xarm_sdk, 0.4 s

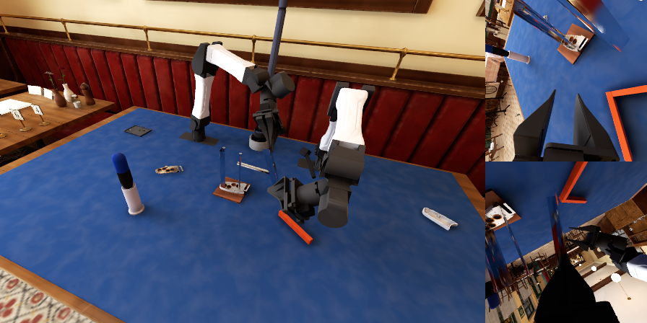R 296 116 184, 81 26 -52, -10 94 33, 0. L 424 166 121, -1 -75 -66, -35 62 -70, 36. Camera 900 226 560, -77 -26 -58, -35 94 4
right.set_servo_cartesian([295.6, 116.1, 184.3, 147.9, 52.1, 159.5])
right.set_gripper_position(0)
left.set_servo_cartesian([424.3, 166.4, 120.9, -133.4, -15.4, -166.7])
left.set_gripper_position(412)

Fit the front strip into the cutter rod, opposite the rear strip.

right.set_servo_cartesian([339.6, 67.6, 177.2, 178.6, 56.3, 176.7])
left.set_servo_cartesian([428.8, 83.6, 94.3, -115.6, -12.9, -184.8])
left.set_gripper_position(305)
